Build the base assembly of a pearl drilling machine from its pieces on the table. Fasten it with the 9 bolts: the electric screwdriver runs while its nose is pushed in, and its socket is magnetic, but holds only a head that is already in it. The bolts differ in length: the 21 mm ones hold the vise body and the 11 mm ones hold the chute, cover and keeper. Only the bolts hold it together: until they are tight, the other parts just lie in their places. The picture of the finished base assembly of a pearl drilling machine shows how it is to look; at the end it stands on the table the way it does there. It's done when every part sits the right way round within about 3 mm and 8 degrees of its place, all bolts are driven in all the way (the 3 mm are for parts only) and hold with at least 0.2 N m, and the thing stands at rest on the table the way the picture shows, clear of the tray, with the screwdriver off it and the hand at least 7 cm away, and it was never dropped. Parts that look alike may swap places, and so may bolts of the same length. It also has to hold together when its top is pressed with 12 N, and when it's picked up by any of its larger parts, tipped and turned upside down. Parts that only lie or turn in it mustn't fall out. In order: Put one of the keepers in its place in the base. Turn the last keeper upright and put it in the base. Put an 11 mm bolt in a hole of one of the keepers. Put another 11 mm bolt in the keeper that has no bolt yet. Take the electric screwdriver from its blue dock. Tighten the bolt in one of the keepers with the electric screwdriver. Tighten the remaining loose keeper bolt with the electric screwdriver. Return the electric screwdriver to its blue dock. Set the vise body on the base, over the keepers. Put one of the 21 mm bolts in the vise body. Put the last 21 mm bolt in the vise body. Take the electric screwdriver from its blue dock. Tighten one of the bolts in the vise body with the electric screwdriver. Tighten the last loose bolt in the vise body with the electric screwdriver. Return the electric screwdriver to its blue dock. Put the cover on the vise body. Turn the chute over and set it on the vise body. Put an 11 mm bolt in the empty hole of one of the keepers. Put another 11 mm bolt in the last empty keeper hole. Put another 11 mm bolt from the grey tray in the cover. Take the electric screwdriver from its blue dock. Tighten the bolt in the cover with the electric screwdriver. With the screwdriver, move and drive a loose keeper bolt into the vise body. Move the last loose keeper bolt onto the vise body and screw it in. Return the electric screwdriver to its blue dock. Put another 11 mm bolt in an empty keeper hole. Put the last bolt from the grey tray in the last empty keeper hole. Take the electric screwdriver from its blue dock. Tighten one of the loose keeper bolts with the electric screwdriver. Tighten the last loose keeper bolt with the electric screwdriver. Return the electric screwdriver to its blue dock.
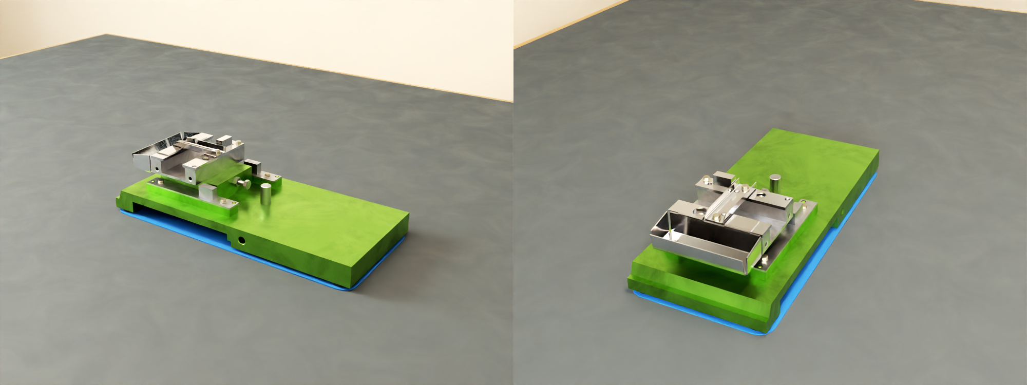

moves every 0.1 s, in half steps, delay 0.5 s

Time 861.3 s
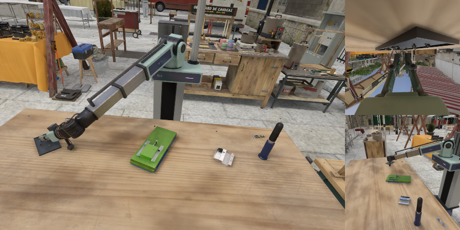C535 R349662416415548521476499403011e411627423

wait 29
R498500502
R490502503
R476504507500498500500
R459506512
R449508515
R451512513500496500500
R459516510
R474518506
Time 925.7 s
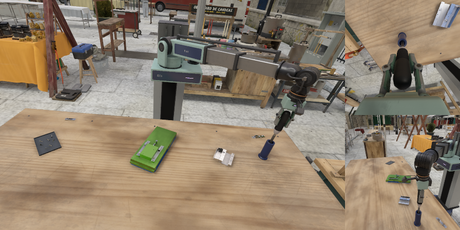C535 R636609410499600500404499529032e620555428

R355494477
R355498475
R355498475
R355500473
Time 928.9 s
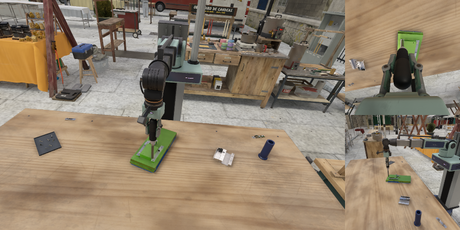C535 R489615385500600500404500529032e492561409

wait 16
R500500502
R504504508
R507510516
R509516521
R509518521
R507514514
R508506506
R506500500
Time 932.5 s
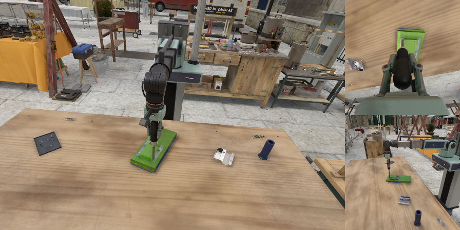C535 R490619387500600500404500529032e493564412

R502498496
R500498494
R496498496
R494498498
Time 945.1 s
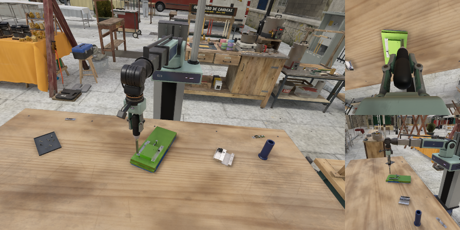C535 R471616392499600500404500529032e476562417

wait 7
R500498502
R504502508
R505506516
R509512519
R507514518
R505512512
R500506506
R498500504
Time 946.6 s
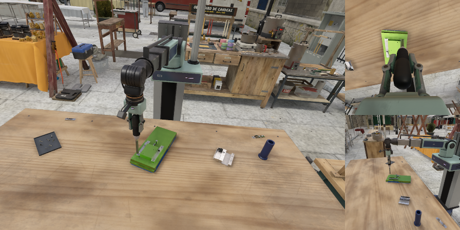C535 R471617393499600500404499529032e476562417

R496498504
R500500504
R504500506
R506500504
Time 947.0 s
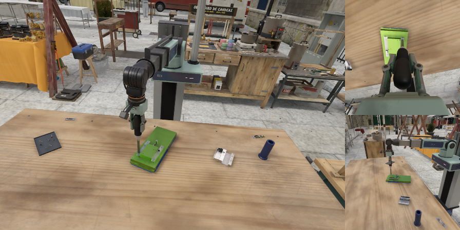C535 R472619395499600500404499529032e477564420

R506500500
R506500498
R504500494
R500500494
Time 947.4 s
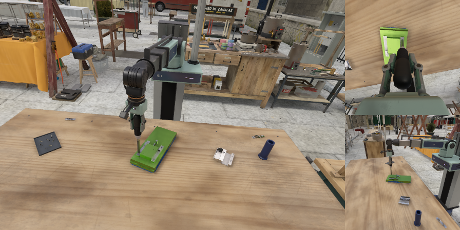C535 R472619396500600500404500529032e477564420

R496500494
R494500496
R492498500
R494498504
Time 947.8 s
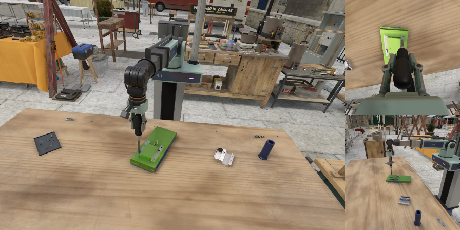C535 R473619396499600500404499529032e478564421

R496498506
R500498506
R504498506
R506498504
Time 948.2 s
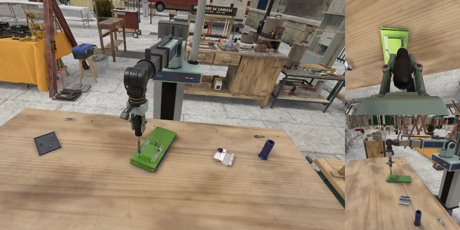C535 R473620395499600500404499529032e478564420

R508498502
R506498498
R504498494
R500500494
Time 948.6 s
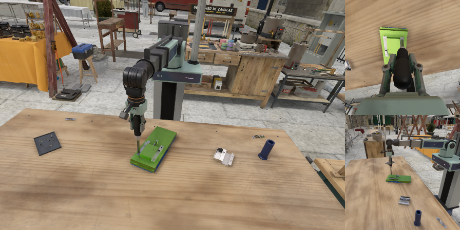C535 R472620396500600500404500529032e477564420

R496500494
hold
R494500500
R498498502
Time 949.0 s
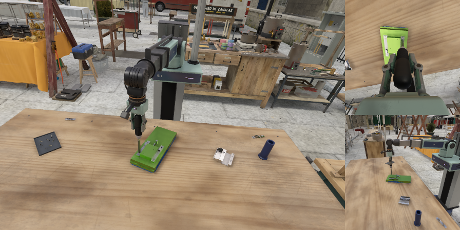C535 R473620396499600500404499529032e478564420

R500498502
hold
hold
hold
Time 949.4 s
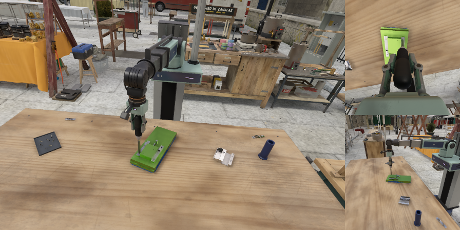C535 R472620395500600500404500529032e478565420

hold
hold
hold
hold
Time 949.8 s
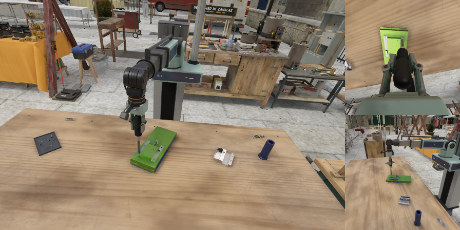C535 R472620396499600500404499529032e478565420

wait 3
R500504500
R500510500
R500514500
R500516500
R500512500
R500508500
hold
hold
R500508500
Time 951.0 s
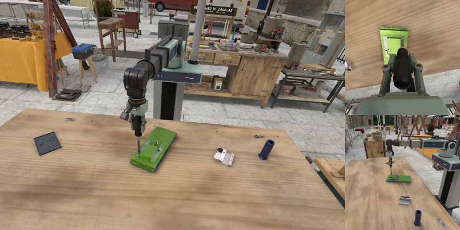C535 R472620396499600500404499529032e478565420

hold
R500510500
hold
hold
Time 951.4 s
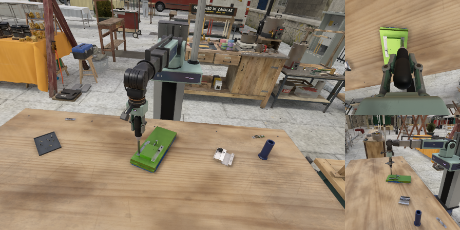C535 R472621396499600500404499529032e478566420

hold
R500508498
hold
R500510498
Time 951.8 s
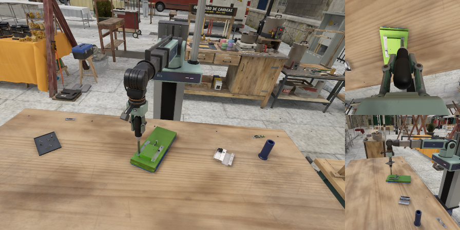C535 R472621396499600500404499529032e478566420

hold
hold
R500510500
hold
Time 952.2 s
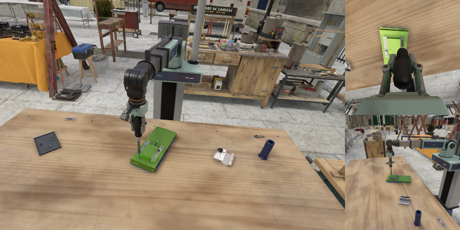C535 R472621396499600500404499529032e478566420

hold
hold
R500510500
hold
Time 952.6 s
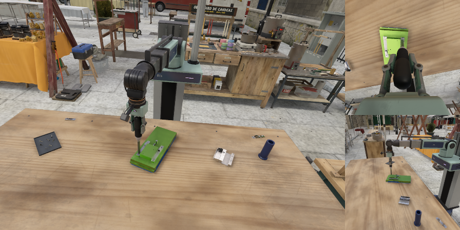C535 R472621396499600500404499529032e478566420

hold
R500510498
hold
hold
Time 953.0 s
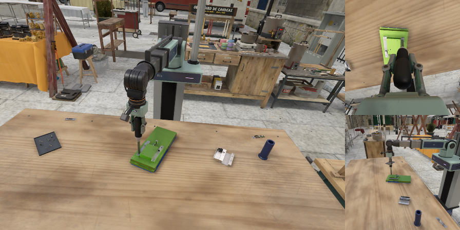C535 R472622396499600500404499529032e478566420

R500510500
hold
R500510500
hold
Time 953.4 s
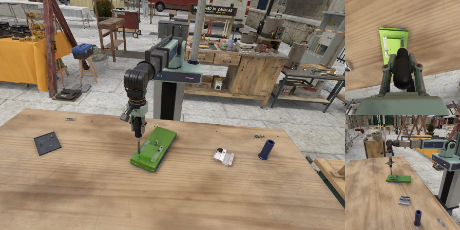C535 R472622396499600500404499529032e478567420

hold
hold
hold
hold
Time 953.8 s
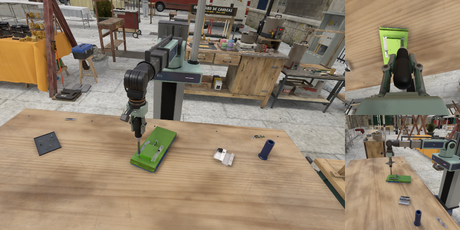C535 R472622396499600500404499529032e478567420

hold
hold
hold
hold
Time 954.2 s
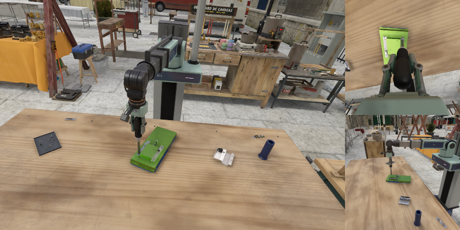C535 R472622396499600500404499529032e478567420

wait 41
R500504500
R500492500
R508472500
R522452501
R550436505
R580428507
R608436510
R626444511
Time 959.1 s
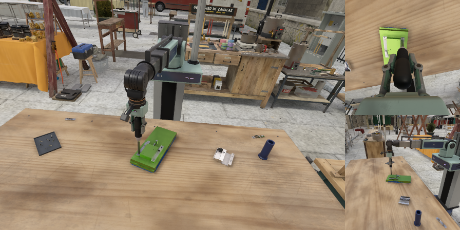C535 R472622396499600500404499529032e478566420

R633452514
R639458516
R641464514
R643466514
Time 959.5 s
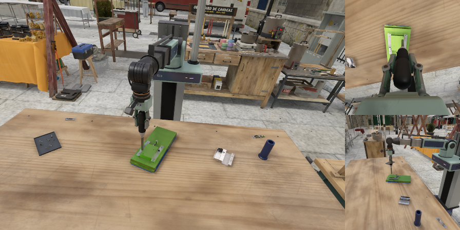C535 R478613396499600500404499529032e483559421

R644470512
R644472512
R644476512
R646476513
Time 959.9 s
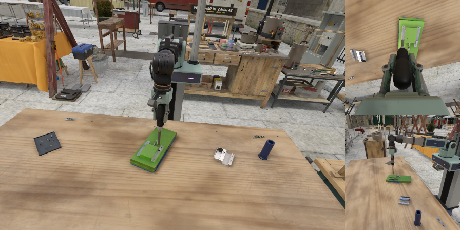C535 R499605398499600500404499529032e500552423

R648480513
R649484515
R649486515
R647488515
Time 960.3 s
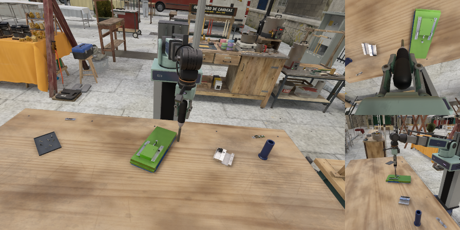C535 R521600400499600500404499529032e519548424

R646488513
R648488511
R648490511
R648490513
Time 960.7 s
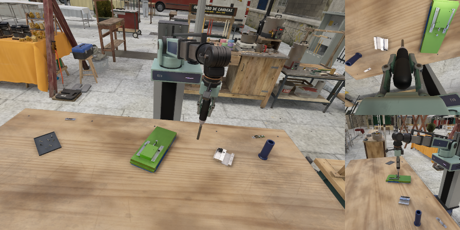C535 R545597402499600500404499529032e539546425

R646492513
R647490515
R647492515
R647494515
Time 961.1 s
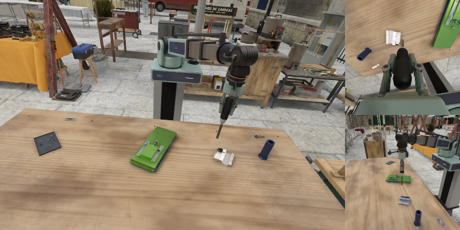C535 R568595404499600500404499529032e559544426

R645496517
R643496518
R635500518
R623504515
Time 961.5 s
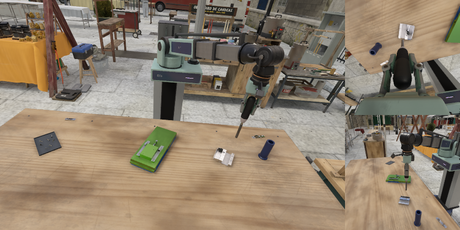C535 R591594405499600500404499529032e580543426

R604510510
R584516509
R560520508
R534524506
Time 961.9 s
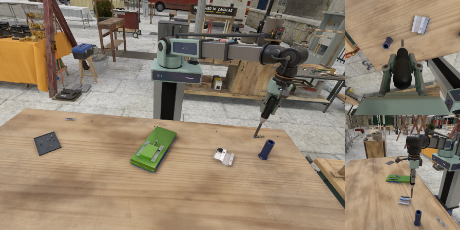C535 R614594408499600500404499529032e600542427

R516520503
hold
R500504500
hold
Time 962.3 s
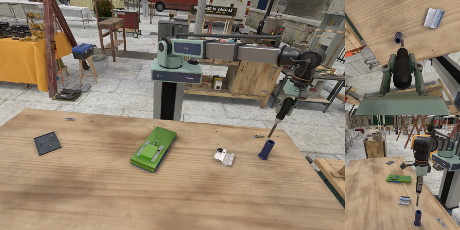C535 R634596410499600500404499529032e619544428

hold
hold
R500498500
hold
